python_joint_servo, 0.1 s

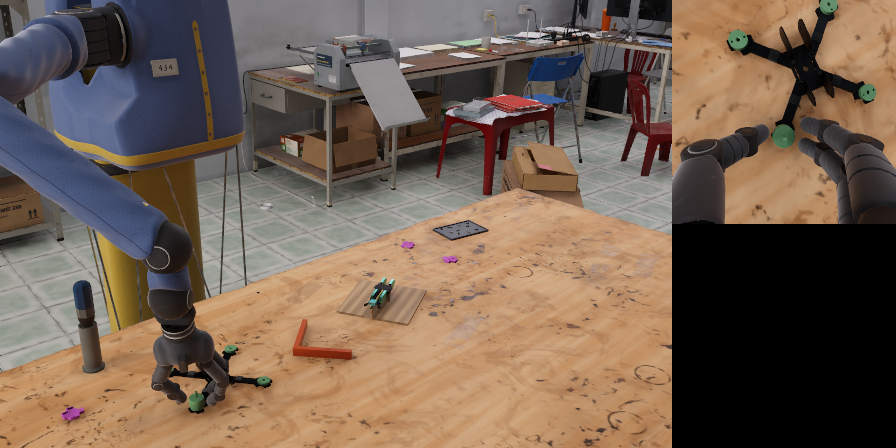R joints 91 45 -125 88 -55 17 77, 734 -353 36, -18 22 -96, 57 82 8, 38, tips 0 -31 176, 15 30 178, -15 30 178. Torso joints 798. Base. Camera 1829 -928 893, -70 60 -38, 65 76 0
arm.servo_j([1.582, 0.792, -2.174, 1.535, -0.959, 0.297, 1.341])
arm.gripper.move(0.038)
arm.move_thumb(0.000, -0.031, 0.176)
arm.move_index(0.015, 0.030, 0.178)
arm.move_middle(-0.015, 0.030, 0.178)
torso.move(0.798)
base.move(0.000, 0.000, 0.000)

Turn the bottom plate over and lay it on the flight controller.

arm.servo_j([1.569, 0.790, -2.172, 1.532, -0.951, 0.289, 1.341])
arm.gripper.move(0.043)
arm.move_thumb(0.000, -0.034, 0.176)
arm.move_index(0.015, 0.033, 0.178)
arm.move_middle(-0.015, 0.033, 0.178)
